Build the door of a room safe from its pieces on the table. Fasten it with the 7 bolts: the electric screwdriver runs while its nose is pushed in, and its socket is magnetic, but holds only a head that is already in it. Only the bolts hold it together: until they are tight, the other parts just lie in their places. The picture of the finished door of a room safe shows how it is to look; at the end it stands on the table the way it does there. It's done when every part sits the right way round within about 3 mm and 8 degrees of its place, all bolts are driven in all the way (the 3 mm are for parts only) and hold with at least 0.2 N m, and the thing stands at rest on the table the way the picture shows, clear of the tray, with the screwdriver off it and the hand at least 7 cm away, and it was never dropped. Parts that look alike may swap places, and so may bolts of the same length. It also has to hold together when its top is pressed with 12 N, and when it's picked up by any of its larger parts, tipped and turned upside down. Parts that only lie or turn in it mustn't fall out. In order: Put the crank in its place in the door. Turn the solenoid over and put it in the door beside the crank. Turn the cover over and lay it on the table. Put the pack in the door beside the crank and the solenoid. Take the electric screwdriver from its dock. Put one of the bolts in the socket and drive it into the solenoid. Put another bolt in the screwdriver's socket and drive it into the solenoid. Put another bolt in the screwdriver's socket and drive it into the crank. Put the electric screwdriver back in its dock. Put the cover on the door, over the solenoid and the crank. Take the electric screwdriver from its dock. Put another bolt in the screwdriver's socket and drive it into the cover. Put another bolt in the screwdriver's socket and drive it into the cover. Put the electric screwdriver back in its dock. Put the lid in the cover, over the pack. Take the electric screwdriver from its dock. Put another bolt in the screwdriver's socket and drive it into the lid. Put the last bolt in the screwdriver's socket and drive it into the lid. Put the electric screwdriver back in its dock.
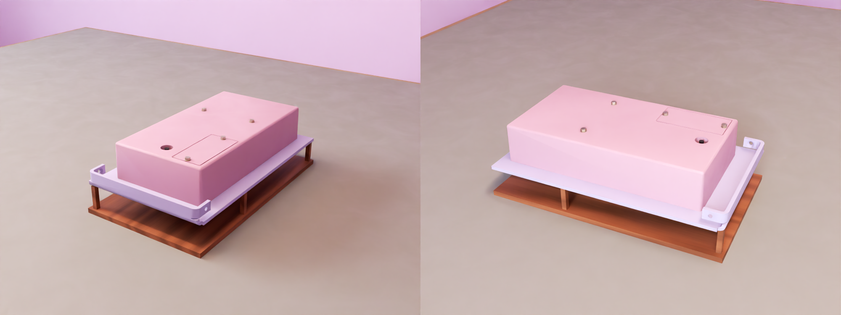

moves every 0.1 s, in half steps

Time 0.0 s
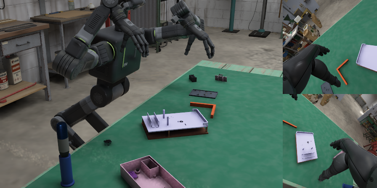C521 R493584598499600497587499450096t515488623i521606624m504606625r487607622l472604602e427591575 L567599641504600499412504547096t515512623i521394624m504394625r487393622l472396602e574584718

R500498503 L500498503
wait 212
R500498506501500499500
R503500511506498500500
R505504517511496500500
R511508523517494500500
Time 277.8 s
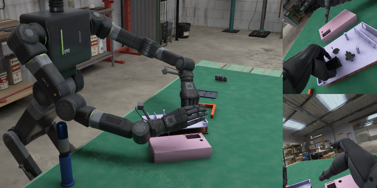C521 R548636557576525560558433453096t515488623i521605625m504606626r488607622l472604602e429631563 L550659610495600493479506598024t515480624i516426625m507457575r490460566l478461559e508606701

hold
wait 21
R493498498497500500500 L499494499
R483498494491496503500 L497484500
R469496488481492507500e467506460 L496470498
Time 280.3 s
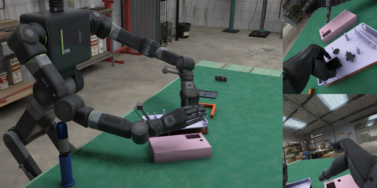C521 R547637557575527560559433455096t515488623i521605625m504606626r488607622l472604602e428632562 L550658610495600493479506598024t515480624i516426625m507457575r490460566l478461559e509606701

R452492482470486509500 L497452497
R435490479457482513500 L496442496
R424488476447480520500 L497444497503496494500
R418486476437478527500e422454375 L497454500504490493500
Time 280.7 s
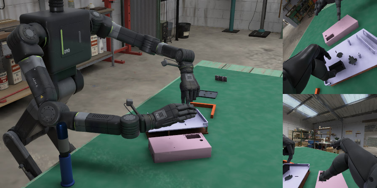C521 R534636552564553556571431485096t515488623i521605625m504606626r488607622l472604602e416631547 L550648609497600494477505597024t515480624i516426625m507457575r490460566l478461559e510602702

R418486478434480533500 L497468500504488490500
R424486481434484533500 L497478500504490493500
R428488486433486534500 L496490501503496494500
R434488486433490534500
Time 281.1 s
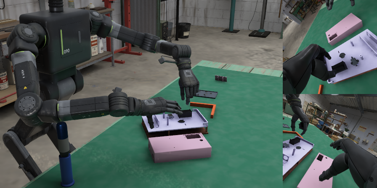C521 R518636548543586529584450522096t515488623i521605625m504606626r488607622l472604602e403616524 L550644610502600497472504596024t515480624i516426625m507457575r490460566l478461559e511600703

R434490486431494535500
R434492489433498534500
R432494490431502532500
R431496491429504530500
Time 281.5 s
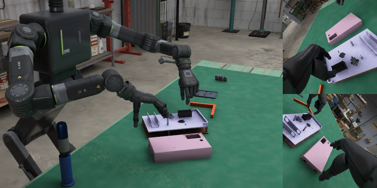C521 R505636544522597486591485537096t515488623i521605625m504606626r488607622l472604602e401603515 L550644610502600497472504596024t515480624i516426625m507457575r490460566l478461559e511600703

R432500490429506527500
R431502489426506524500
R430504487426506521500
R425502488425504517500
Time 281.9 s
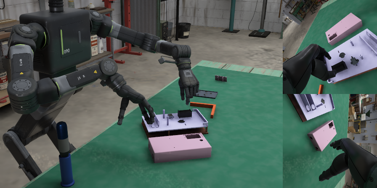C521 R491637540507580441593516533096t515488623i521605625m504606626r488607622l472604602e402599514 L550644610502600497472504596024t515480624i516426625m507457575r490460566l478461559e511600703

R420504488426502513500
R413506487423500507500
R404508481425494503500
R394508474426488498500e448504489
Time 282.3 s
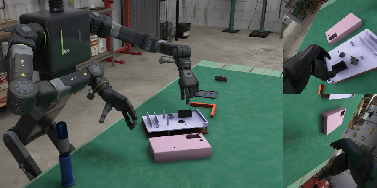C521 R476637536505547412592531522096t515488623i521605625m504606626r488607622l472604602e400600514 L550644610502600497472504596024t515480624i516426625m507457575r490460566l478461559e511600703

R385508466435482493500
R379508463445476489500
R381508465461472485500 L499496499
R382508463473468484500
